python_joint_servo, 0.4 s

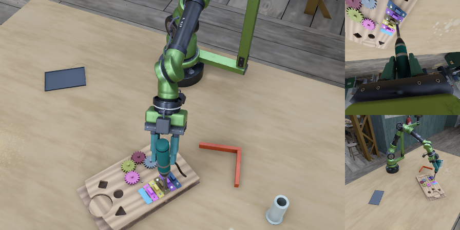R joints -61 23 -52 102 -136 -39 170, 487 166 204, 51 17 -84, -24 97 5, 36. Camera 936 397 993, -57 -26 -78, -42 91 0
arm.servo_j([-1.069, 0.398, -0.913, 1.781, -2.368, -0.689, 2.970])
arm.gripper.move(0.036)

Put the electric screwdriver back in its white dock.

arm.servo_j([-0.840, 0.384, -0.680, 1.581, -2.205, -1.035, 2.752])
arm.gripper.move(0.000)
